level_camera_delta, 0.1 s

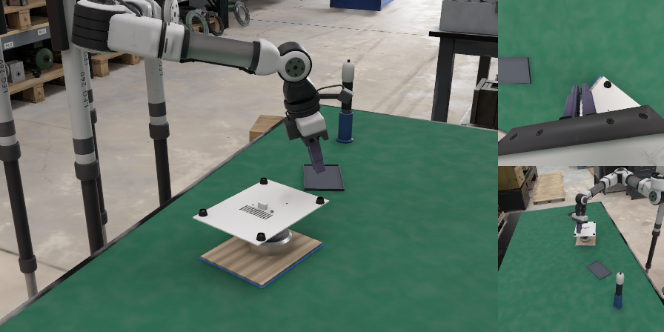R 136 516 1178, 26 96 5, 17 1 -99, 6. Base. Camera 670, 0 40 92, 100 1 0

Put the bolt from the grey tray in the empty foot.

R496506478499514505498
